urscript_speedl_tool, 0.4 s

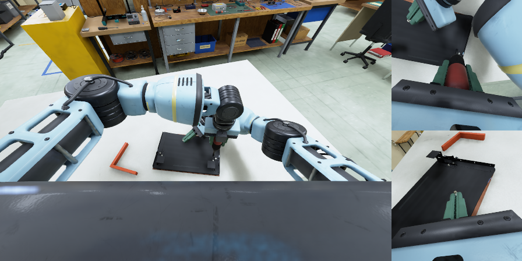R -52 575 332, -74 52 -43, -50 0 86, 2. L 85 455 251, 0 100 -2, 99 0 -11, 36. Base. Head 0 56. Camera 1365, 0 83 56, 100 0 0

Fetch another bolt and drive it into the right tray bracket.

speedl(in_tool([-0.004, 0.000, 0.005, 0.00, 0.00, 0.00]), a=5) # right
rq_move(255) # right
speedl(in_tool([0.000, 0.000, 0.000, 0.00, 0.00, 0.00]), a=5) # left
rq_move(255) # left
set_base([0.000, 0.000, 0.000])
set_head([0.00, 0.00])
